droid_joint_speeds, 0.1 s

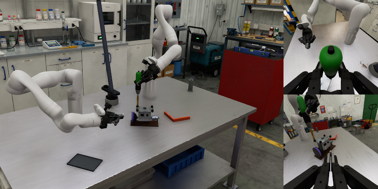R joints -64 80 -56 102 -16 57 116, 453 -252 140, 0 99 -17, 99 -3 -17, 2. L joints 17 21 0 116 -67 64 -49, 344 -27 278, -21 -81 -55, -97 25 0, 34. Camera 1560 -1043 804, -71 61 -36, 64 77 4

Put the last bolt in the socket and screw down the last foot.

[0.05, 0.33, -0.19, 0.15, 0.07, -0.30, 0.43, 1.00, 0.01, 0.01, 0.00, -0.01, 0.00, 0.00, -0.01, 1.00]
